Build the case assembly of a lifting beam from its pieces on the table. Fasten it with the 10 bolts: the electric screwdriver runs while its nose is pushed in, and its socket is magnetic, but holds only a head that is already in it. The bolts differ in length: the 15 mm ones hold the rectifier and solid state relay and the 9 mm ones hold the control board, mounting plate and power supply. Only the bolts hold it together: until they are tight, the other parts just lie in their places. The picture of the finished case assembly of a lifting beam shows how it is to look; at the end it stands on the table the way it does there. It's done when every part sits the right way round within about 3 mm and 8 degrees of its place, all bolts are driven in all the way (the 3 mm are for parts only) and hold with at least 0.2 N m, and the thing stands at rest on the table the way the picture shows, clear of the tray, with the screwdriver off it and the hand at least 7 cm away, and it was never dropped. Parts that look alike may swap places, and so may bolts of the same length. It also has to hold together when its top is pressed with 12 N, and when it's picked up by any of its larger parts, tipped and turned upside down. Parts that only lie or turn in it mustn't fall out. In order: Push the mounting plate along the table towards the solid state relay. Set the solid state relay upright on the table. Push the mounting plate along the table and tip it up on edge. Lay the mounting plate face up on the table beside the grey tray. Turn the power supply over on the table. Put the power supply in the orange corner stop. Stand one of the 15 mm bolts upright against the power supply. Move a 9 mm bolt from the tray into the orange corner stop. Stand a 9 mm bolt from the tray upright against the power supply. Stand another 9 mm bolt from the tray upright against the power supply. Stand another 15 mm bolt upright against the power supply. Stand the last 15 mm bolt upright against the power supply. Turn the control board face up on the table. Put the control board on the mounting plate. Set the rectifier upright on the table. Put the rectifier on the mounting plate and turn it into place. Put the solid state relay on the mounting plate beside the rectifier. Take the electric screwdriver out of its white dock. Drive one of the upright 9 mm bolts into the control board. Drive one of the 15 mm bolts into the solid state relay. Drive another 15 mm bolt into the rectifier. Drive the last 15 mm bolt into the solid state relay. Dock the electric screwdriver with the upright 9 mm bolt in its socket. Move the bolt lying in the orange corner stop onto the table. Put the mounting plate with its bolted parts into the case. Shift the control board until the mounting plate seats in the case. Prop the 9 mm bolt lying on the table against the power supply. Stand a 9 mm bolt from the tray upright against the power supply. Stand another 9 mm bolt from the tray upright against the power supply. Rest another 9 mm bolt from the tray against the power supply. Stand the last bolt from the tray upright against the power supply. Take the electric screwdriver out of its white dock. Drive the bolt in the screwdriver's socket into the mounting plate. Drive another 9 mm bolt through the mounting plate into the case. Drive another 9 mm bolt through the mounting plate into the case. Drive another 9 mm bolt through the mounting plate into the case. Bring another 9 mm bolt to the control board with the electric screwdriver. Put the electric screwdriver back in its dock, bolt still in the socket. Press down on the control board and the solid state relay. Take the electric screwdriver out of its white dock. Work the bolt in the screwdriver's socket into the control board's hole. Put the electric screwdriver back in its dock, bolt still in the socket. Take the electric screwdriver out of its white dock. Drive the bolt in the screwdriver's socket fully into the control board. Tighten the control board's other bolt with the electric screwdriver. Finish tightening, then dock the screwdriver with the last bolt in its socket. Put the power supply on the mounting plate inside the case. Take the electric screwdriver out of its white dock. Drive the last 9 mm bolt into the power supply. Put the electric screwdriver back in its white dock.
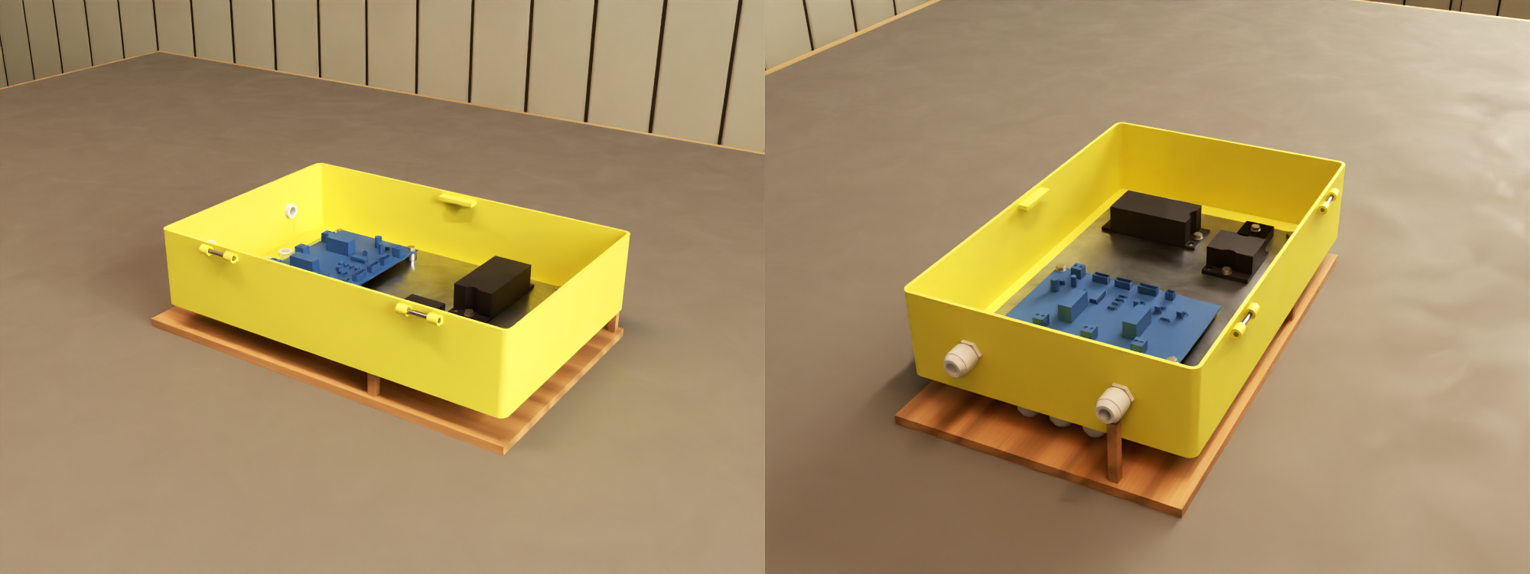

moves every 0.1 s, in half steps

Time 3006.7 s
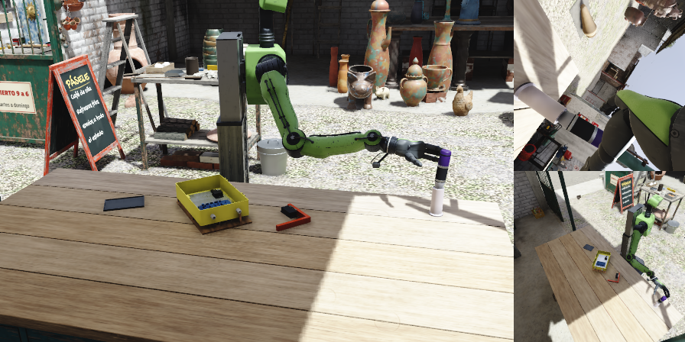C521 R646659672544510411589509545096t515488623i521605624m504606625r487607622e533655723

R531506463499516512500
R537508456499516512500
R533512449500514509500
R524514444500510504500
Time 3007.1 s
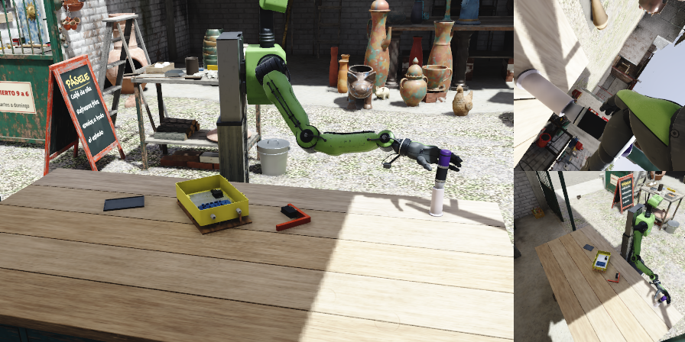C521 R653662662534512407592516535096t515488623i521605624m504606625r487607622e546653727

R515512448498508501500
R512508459500506500500
R508506470500504500500
R507504477500504500500
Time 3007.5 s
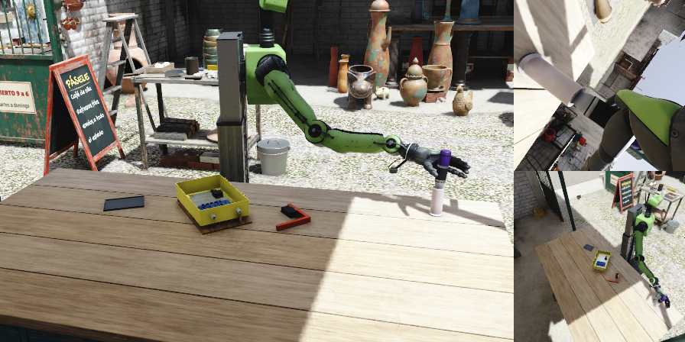C521 R655664654530512405593516532096t515488623i521605624m504606625r487607622e555648728

R504504485
R504502489
R501502493
R501500493
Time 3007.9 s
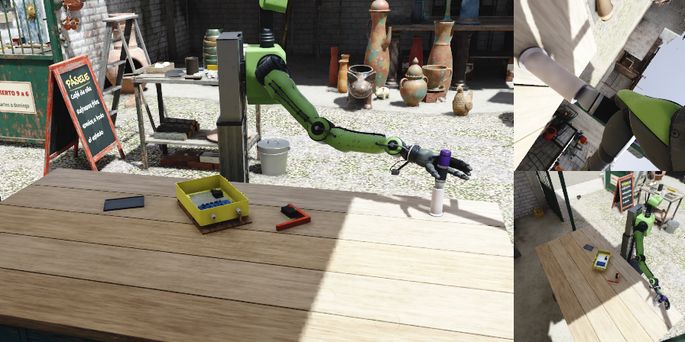C521 R656664652529512405594516531096t515488623i521605624m504606625r487607622e558645729

R500500496500500500500
R502500499
hold
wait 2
Rt501501501i500498501
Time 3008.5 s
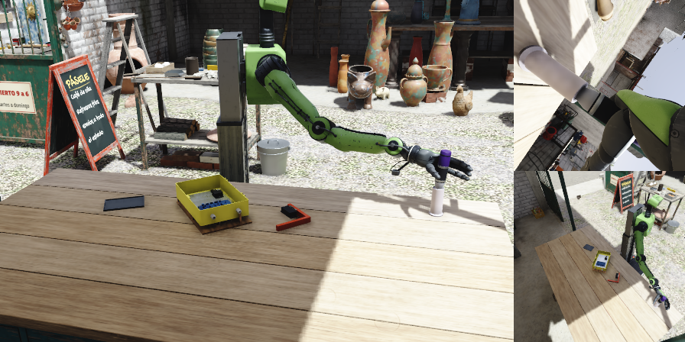C521 R656664652529512405594516531096t515488623i521605624m504606625r487607622e558645729

Rt504509503i501481503m500490501r500497501
Rt512536503i500446490m500464494r501471500
Rt516558493i499436460m501437463r502437478
Rt512562480i499462440m501447447r502437451
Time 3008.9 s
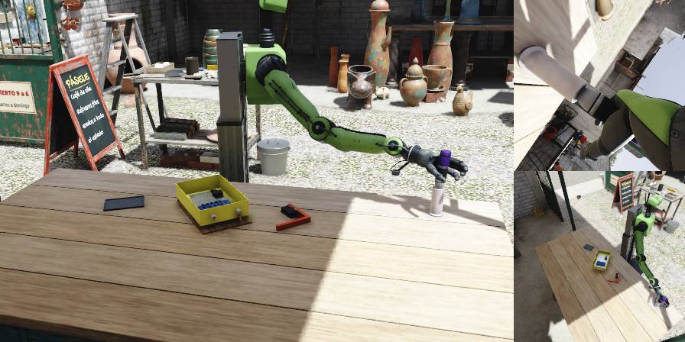C521 R656664652529512405594516531022t526521626i521551613m504565615r487572620e558645729

Rt507540480i500491455m501475450r503465441
Rt503517487i500504480m500496477r501491463
Rt504510491i500506487m500500489r500500486
Rt501509492i500505485m500501489r500502487
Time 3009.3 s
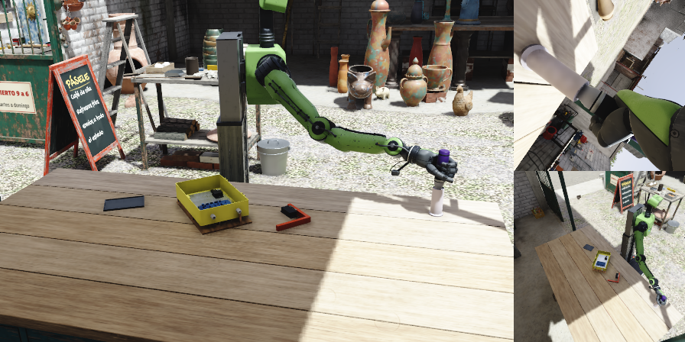C521 R656664651529511405594516530000t534557607i520538577m505538576r490535573e558644729

Rt500507493i501507486m500502488r500502486
Rt500506495i501507484m500502487r500503485
R501496502t500505497i501509484m500503486r500504484
R501488502t499505497i501510483m501504485r500505483
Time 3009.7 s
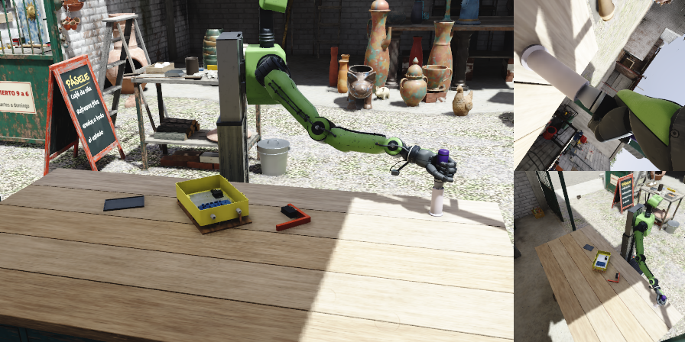C521 R656664651529511405594517531000t535561603i520536575m505537575r490533571e558645729

R503476501502502495500t499506497m501505484r500507483
R503460501501502493500t499507496i501510483m500506484r500508482
R498438501502502490500m500507483
R496426500501502488500t499507496i501510483r499508481
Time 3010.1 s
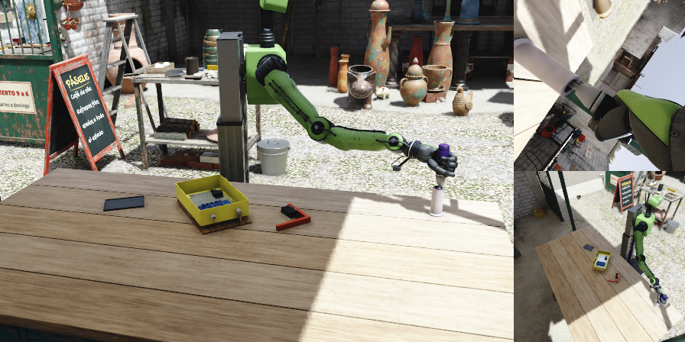C521 R656658652529511405594513530000t535562603i520536574m506536574r491533570e557644727

R495420498502504490500t498508496i501510482
R496420500501506493500m500507483r499508481
R496422502501506497500t498509495
R499428503501506497500r500508480
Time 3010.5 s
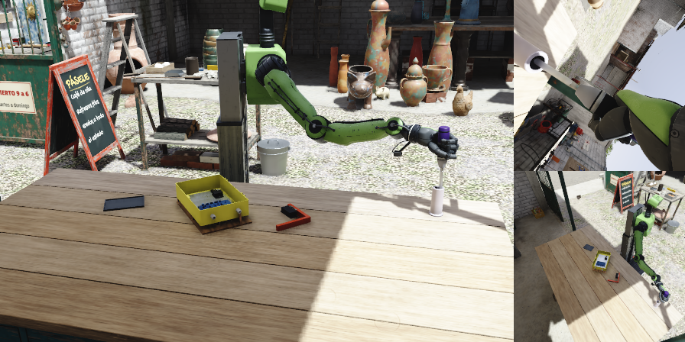C521 R655642651526509404596508527000t535562603i520536574m505536573r491532570e555642724

R498444510t498510494i500510482m500506482
R495464518t498510494
R490480531t498511493i501510481r499508480
R487486544500498500500t498511493m500506481r499508479
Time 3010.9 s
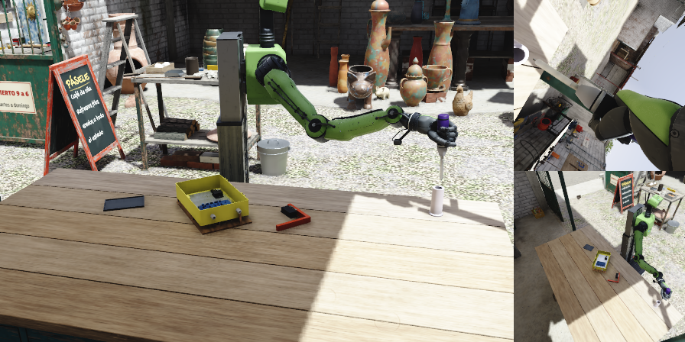C521 R654633654525509404596507526000t535563603i519536574m505535573r491532569e554642723

R491492537500498500500t498511493i501510481
R496496520r500508479
Rt498512492i501510481
hold
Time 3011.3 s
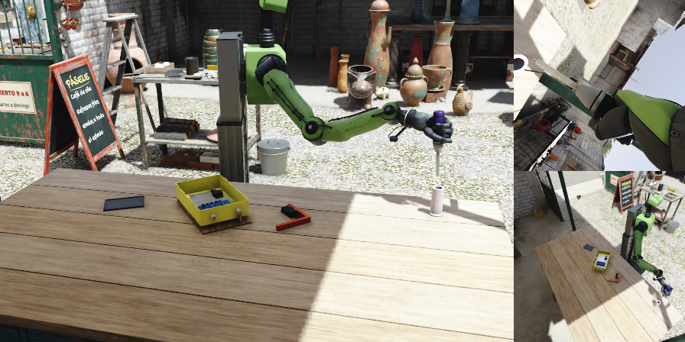C521 R652632658527509404596508527000t535564603i519535573m505534572r491531568e552644723

R502500504502500499500t497512492m500507481
Ri501510480
Rr499509479
Rt497512491
hold
